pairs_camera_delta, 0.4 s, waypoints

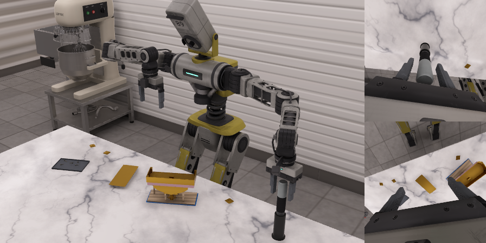R -132 -85 1927, 2 91 41, 72 27 -64, 110. L 339 243 1520, 2 91 41, -72 -28 64, 57. Base. Camera 1031, -2 -91 -41

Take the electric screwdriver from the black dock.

R: position x=+0 y=+0 z=+0 | L: position x=+0 y=+25 z=+10 rotation rx=+0.0 ry=-0.1 rz=+0.2 | base forward=+0 left=+0 turn_left=+0.0
